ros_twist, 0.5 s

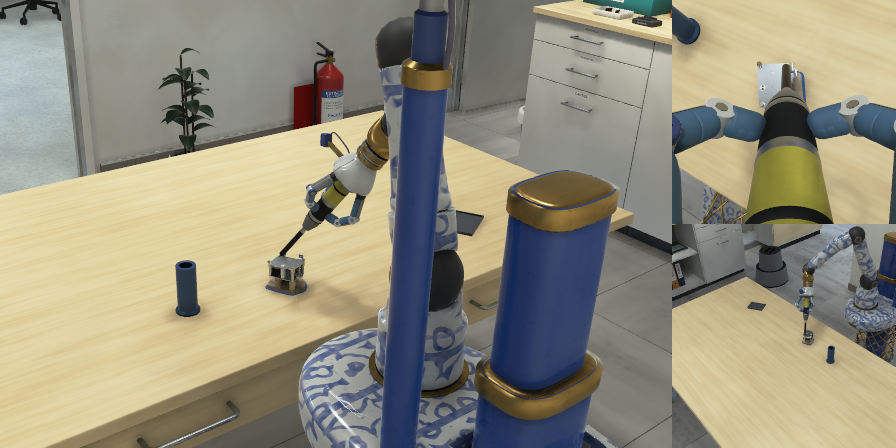R 482 -116 168, 45 40 -80, -3 -89 -46, 29, tips 0 -21 132, 22 12 132, -18 10 132. Base. Camera -744 821 884, 70 -56 -43, -61 -79 3

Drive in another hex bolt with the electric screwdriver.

twist: {linear: {x: 0.000, y: 0.000, z: 0.000}, angular: {x: 0.00, y: 0.00, z: 0.00}}
gripper: {position: 0.014}
thumb: {thumb_x: 0.000, thumb_y: 0.000, thumb_z: 0.000}
index: {index_x: 0.000, index_y: 0.000, index_z: 0.000}
middle: {middle_x: 0.000, middle_y: 0.001, middle_z: 0.002}
cmd_vel: {linear: {x: 0.000, y: 0.000}, angular: {z: 0.000}}
